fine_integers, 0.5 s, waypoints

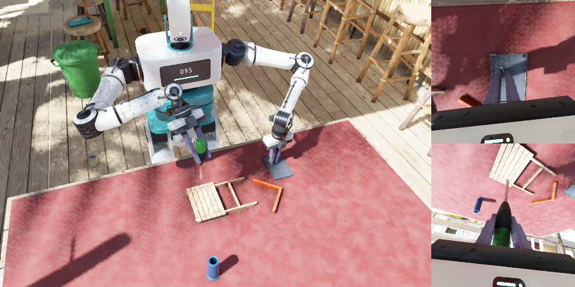R 466 -30 290, 60 22 -76, -34 94 0, 35. L 360 344 27, 0 0 -100, -12 99 0, 11. Base. Camera 1231 -249 1186, -66 23 -72, 32 95 1
46610,-2960,28991,-4241,24102,1617,3499,36006,34412,2665,1857,-31350,70,1130,0,0,0

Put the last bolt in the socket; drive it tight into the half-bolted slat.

46571,-2980,29093,-4237,24094,1612,0,35666,34505,1477,2467,-31320,79,1130,-17,0,0
